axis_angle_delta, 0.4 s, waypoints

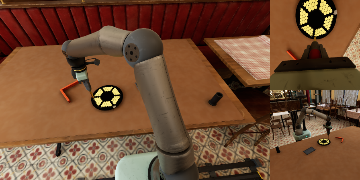R 495 356 142, -1 1 -100, -97 -25 0, 30. Base. Camera 9 141 651, 63 -7 -77, -12 -99 0

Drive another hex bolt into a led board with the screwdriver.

position: 0.0 0.0 -0.6; rotation: -0.84 -0.05 -0.54 0.6; gripper: 0.0
base: 0.0 0.0 0.0
